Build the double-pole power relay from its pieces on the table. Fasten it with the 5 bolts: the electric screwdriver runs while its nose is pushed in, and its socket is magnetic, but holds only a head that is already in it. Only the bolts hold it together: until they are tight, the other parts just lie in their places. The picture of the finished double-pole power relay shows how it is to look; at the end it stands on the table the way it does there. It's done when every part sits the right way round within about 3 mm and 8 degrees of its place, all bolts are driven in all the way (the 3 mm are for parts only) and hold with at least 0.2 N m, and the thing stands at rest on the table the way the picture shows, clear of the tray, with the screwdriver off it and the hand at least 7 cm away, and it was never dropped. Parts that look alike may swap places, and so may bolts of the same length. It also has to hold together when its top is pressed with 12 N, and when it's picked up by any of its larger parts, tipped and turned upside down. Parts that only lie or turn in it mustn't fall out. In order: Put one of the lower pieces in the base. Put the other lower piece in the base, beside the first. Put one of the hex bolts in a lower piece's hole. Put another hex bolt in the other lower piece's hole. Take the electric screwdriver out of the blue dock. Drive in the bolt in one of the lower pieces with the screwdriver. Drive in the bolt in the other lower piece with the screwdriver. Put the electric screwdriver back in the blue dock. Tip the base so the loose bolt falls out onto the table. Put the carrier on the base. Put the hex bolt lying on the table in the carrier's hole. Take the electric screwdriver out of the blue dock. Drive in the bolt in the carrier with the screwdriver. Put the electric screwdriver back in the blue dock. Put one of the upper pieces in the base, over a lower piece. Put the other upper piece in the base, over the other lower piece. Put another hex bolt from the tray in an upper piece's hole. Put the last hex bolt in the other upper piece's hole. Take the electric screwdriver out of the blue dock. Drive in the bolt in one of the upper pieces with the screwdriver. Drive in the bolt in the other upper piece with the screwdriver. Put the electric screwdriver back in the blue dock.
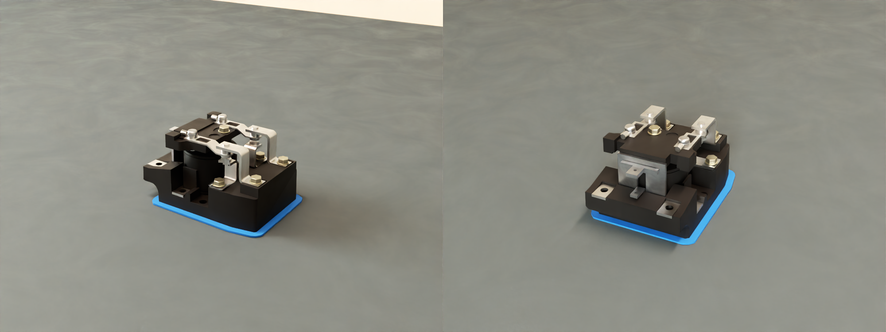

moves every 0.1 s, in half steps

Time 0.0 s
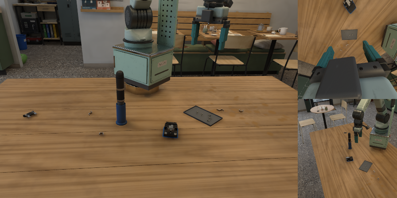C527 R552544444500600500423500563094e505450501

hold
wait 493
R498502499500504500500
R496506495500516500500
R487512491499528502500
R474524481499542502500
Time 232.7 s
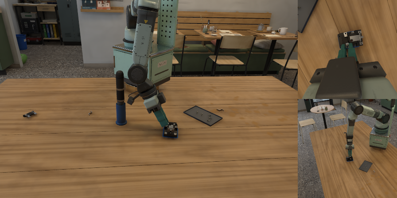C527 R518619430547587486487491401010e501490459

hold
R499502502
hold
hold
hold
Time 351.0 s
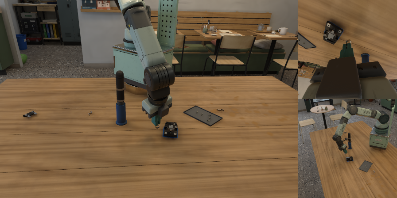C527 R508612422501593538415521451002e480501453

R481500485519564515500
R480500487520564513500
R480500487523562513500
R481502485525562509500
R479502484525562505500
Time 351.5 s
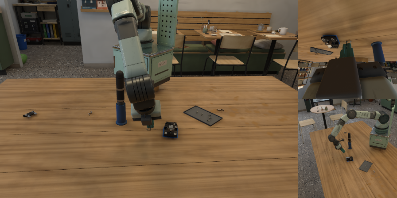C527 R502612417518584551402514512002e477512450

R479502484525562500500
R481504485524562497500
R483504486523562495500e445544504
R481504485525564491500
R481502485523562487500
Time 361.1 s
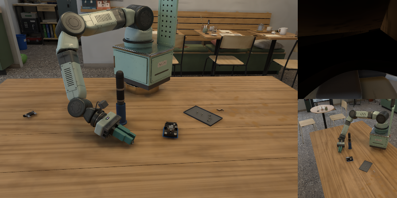C527 R488621406587533463539500592011e421537475

hold
hold
hold
R500500500500500500504
hold
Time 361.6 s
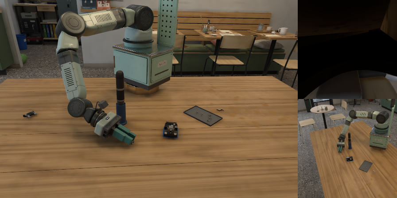C527 R488621406587533463539500592014e421537475

R500500500500500500506
hold
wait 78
R500498500
R499496502
R497492501
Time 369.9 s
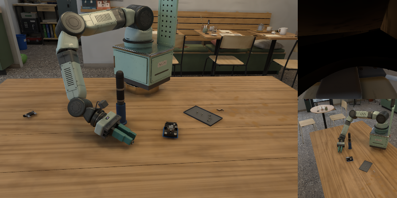C527 R488620406587533463539500592020e421537475

R497490501
R497486501
R496484503
R495484502502492508500
R496486503506482515500
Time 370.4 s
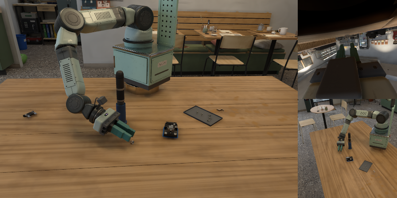C527 R487617406587536465537500593020e421532475

R499490502508468523500
R500496500508456532500
R500496500506448535500
R501498503502444538500
R501498503499442538500
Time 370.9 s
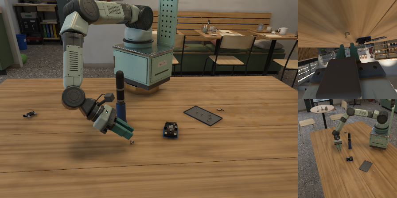C527 R486615407580560501498501600020e440519461

R502498501495440538500
R500500500491440536500
R500500500489440533504
R500500500485438531500
R499500502482440529500
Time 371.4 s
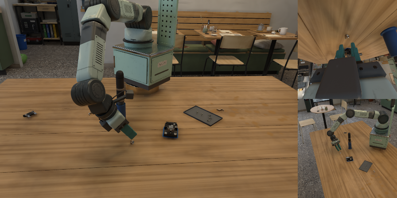C527 R486615407547583530445501583024e461515453

R500500500478438524500
R502500501478438520500
R502500501477438517500
R500502500476438514500
R500502500475436512500
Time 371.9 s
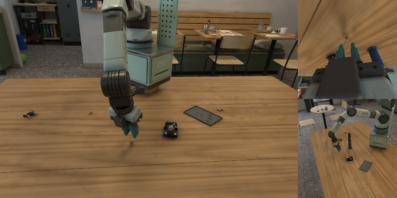C527 R486615407513595527408501539024e473505452

R500500500476436507500
R499500502477434504500
R499500502480436503500
R502500501484432500500
R502500501490432497500
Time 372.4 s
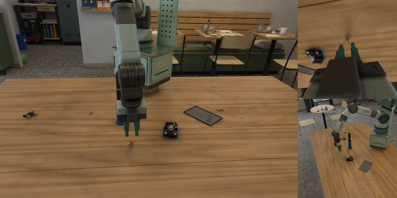C527 R486615408498599510402500479024e476496455

R499502502496432498500
R500502500502434501500
R500504500506432506500
R502502501510434510500
R502502501512434516500
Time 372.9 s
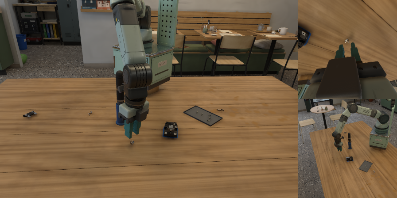C527 R486616408490599510434500424024e476498455

R502502501513436518500
R499502502511438522500
R499502502509436525500
R500502500505436528500e551500498
R502502501501438530500
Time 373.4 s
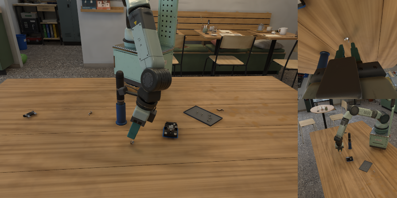C527 R486617408464593504489500401024e487499453

R500502500499440531500
R500502500496440532500
R500502500491440534500
R502502501488440534500
R499502502484442533500e590508520
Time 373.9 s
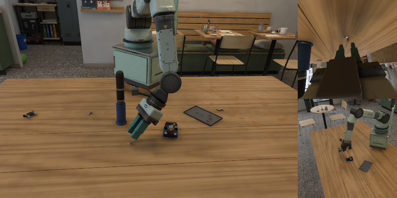C527 R486617408444578472544500410024e508498457

R497502501480442532500
R499504502474442531500e565534511
R503504499471444528500
R505504498471448523500
R505506498474454518500
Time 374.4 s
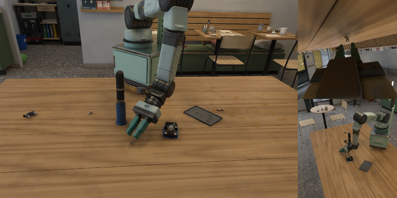C527 R486618408452551429583501444024e523507459

R504510500480466512500
R502512501484478507500
R500508500491488504500
hold
R497502501
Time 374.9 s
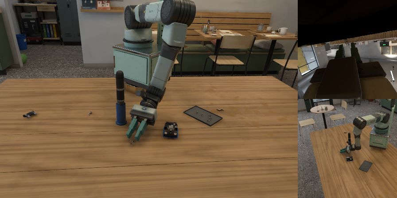C527 R487620408463540416592500460024e525517457

hold
R500502500
hold
hold
hold
R500500500
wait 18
R500500500500500500494
R500502500
R500506500
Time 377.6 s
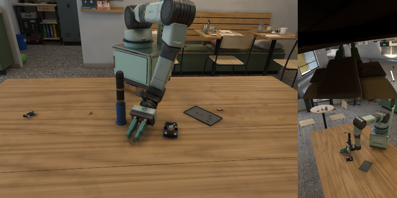C527 R486621408463540416592500460024e525518457

R500506500500500500504
R501506498
R501506498
R500506500
R500506500
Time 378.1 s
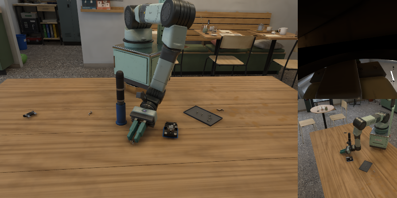C527 R487622408463540416592500460018e525519457

R500504500
hold
R500502500
hold
R500502500
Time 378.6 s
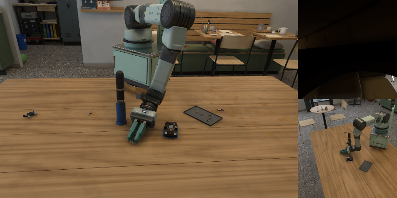C527 R487623408463540416592500460018e525520457

R498502499
R498502499
R500500500
hold
hold
hold
hold
hold
hold
hold
R500502500
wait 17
R500502500501500498482
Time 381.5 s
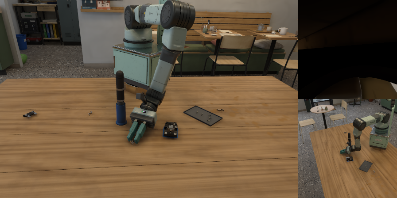C527 R487623408463539416592500460018e525520457

hold
hold
R501502498500500500500
hold
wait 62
R501500498
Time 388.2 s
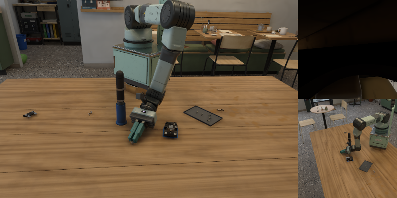C527 R486623408463540416592500460007e525520457

R504488500503500499500
R509474505508500498500
R515472510519500490500
R518478512531500485500
R525480516542500482500
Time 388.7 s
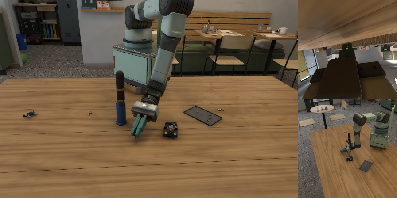C527 R489618410466553422592500460007e522507458

R532482520548500479500
R539482524554500477500
R546484528558502473500
R547484530557512472500
R548486529551526473500
